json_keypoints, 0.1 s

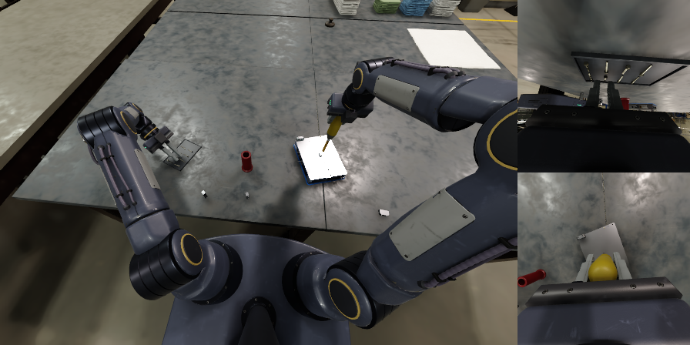R 543 -201 232, 37 0 -93, 0 -100 0, 34. L 473 401 30, -29 -65 -70, 91 -41 0, 13. Base. Camera 41 8 692, 51 5 -86, 11 -99 0
{"right": {"points": [498.3, -201.5, 343.8, 542.5, -174.0, 232.3, 542.7, -228.2, 232.2]}, "left": {"points": [508.7, 479.1, 113.9, 488.5, 394.6, 29.6, 458.2, 408.2, 29.7]}, "base": [0.0, 0.0, 0.000]}

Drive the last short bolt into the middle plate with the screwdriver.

{"right": {"points": [545.4, -203.7, 345.8, 590.3, -193.2, 234.5, 590.4, -213.6, 234.5]}, "left": {"points": [508.4, 479.0, 114.0, 488.2, 394.4, 29.7, 457.9, 408.1, 29.8]}}
